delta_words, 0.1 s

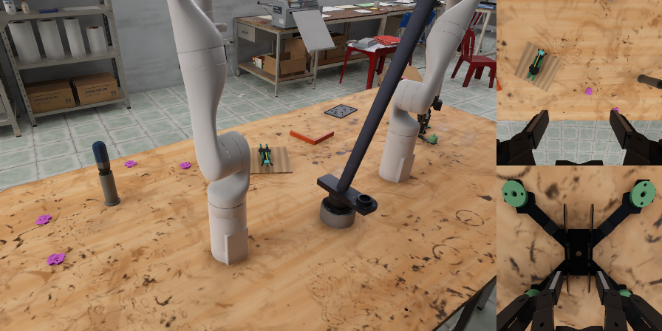R 724 640 1375, 0 100 0, 26 0 97, 50. L -133 331 1061, 0 100 0, -84 0 -55, 85. Camera 1433, 0 52 86, 100 0 0

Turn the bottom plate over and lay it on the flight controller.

R left 1 close 40 L right 0
